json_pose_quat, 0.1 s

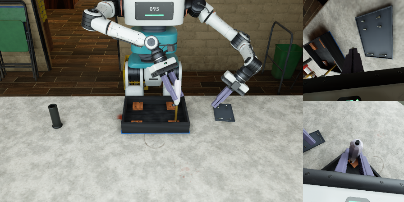R 580 96 167, 48 43 -76, 67 -74 0, 28. L 491 295 60, 6 -58 -81, 26 79 -55, 2. Base. Camera 1538 -31 781, -83 1 -56, 1 100 0
{"right": {"position": [0.580, 0.096, 0.167], "rotation": [0.124, -0.876, -0.336, -0.323], "gripper": 0.028}, "left": {"position": [0.491, 0.295, 0.060], "rotation": [0.069, 0.118, 0.945, -0.298], "gripper": 0.002}, "base": [0.000, 0.000, 0.000]}

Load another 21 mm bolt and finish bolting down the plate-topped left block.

{"right": {"position": [0.579, 0.095, 0.160], "rotation": [0.124, -0.877, -0.335, -0.320], "gripper": 0.000}, "left": {"position": [0.489, 0.288, 0.062], "rotation": [0.048, 0.049, 0.941, -0.330], "gripper": 0.000}}
